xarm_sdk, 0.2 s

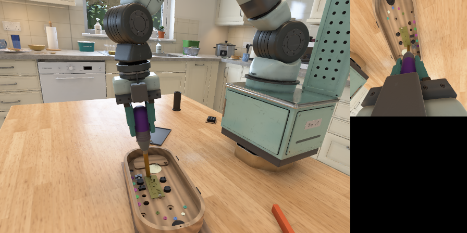R 440 -19 167, -13 2 -99, 97 -21 -13, 34. Camera 606 414 370, -47 -81 -35, -87 48 7
arm.set_servo_cartesian([439.9, -18.7, 167.1, -172.3, 0.5, 78.1])
arm.set_gripper_position(311)

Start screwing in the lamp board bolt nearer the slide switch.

arm.set_servo_cartesian([456.5, -22.7, 162.9, -165.8, 0.1, 78.1])
arm.set_gripper_position(0)
